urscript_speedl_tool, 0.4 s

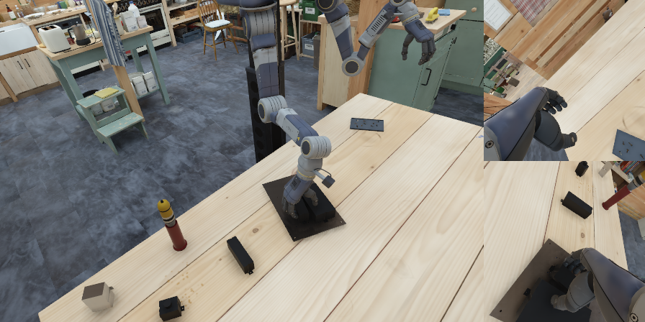R 124 751 655, 32 94 10, -90 34 -28, 60, tips 15 10 125, 21 85 126, 4 84 126, -13 84 121, -27 87 109. L 626 480 1145, 0 100 0, -53 0 85, 54, tips 15 -12 124, 21 -81 125, 4 -81 126, -13 -82 122, -27 -84 109. Base. Camera 1562, -7 62 78, 99 12 0

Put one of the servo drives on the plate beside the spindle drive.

speedl(in_tool([0.003, -0.020, 0.007, 0.00, 0.00, 0.00]), a=5) # right
rq_move(96) # right
set_thumb([0.000, 0.000, 0.000]) # right
set_index([0.000, 0.000, 0.000]) # right
set_middle([0.000, 0.000, 0.000]) # right
set_ring([0.000, 0.000, 0.000]) # right
set_little([0.000, 0.000, 0.000]) # right
speedl(in_tool([0.000, 0.000, 0.000, 0.00, 0.00, 0.00]), a=5) # left
rq_move(112) # left
set_thumb([0.000, 0.000, 0.000]) # left
set_index([0.000, 0.000, 0.000]) # left
set_middle([0.000, 0.000, 0.000]) # left
set_ring([0.000, 0.000, 0.000]) # left
set_little([0.000, 0.000, 0.000]) # left
set_base([0.000, 0.000, 0.000])
